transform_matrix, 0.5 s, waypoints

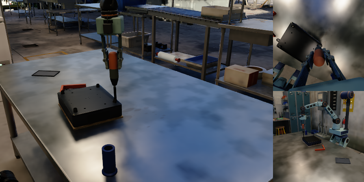R 604 -149 236, 4 -1 -100, 71 -70 3, 36. Base. Camera 85 -1018 532, 54 75 -38, 81 -59 -1
matrix: 0.702 0.711 0.038 0.604 0.712 -0.702 -0.009 -0.149 0.020 0.033 -0.999 0.236; gripper: 0.036
base: 0.000 0.000 0.000

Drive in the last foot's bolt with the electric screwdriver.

matrix: 0.703 0.711 0.032 0.604 0.711 -0.703 0.001 -0.151 0.023 0.022 -0.999 0.231; gripper: 0.027
